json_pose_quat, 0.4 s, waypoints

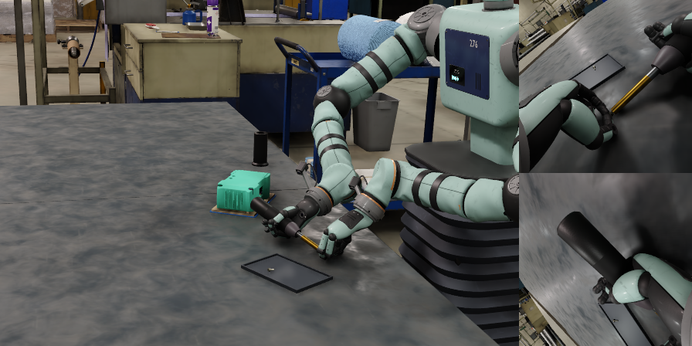R 551 68 47, 84 50 19, 27 -10 -96, 0, tips 14 55 94, 19 40 104, 4 33 103. L 448 155 -4, 17 -23 -96, -87 -50 -4, 0, tips 16 -34 88, 16 -45 90, 5 -38 53. Base. Camera 944 1466 566, -25 -93 -27, -97 25 3
{"right": {"position": [0.551, 0.068, 0.047], "rotation": [0.622, -0.586, 0.249, -0.455], "gripper": 0.000, "thumb": [0.014, 0.055, 0.094], "index": [0.019, 0.040, 0.104], "middle": [0.004, 0.033, 0.103]}, "left": {"position": [0.448, 0.155, -0.004], "rotation": [0.054, 0.855, -0.498, 0.133], "gripper": 0.000, "thumb": [0.016, -0.034, 0.088], "index": [0.016, -0.045, 0.090], "middle": [0.005, -0.038, 0.053]}, "base": [0.000, 0.000, 0.000]}

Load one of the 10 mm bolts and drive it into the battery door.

{"right": {"position": [0.549, 0.072, 0.048], "rotation": [0.621, -0.586, 0.250, -0.456], "thumb": [0.014, 0.047, 0.099], "index": [0.019, 0.039, 0.104], "middle": [0.005, 0.036, 0.104]}, "left": {"position": [0.448, 0.156, -0.009], "rotation": [0.054, 0.856, -0.497, 0.131], "thumb": [0.016, -0.037, 0.088], "index": [0.017, -0.041, 0.089], "middle": [0.005, -0.037, 0.053]}}
